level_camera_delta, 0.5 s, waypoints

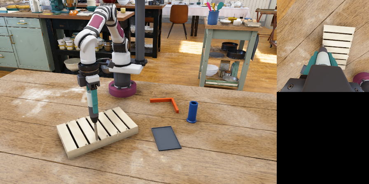R -167 419 665, -1 100 -1, -51 1 86, 35. Camera 1376, 0 47 88, 100 0 0

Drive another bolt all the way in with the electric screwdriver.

R499502498501500500466
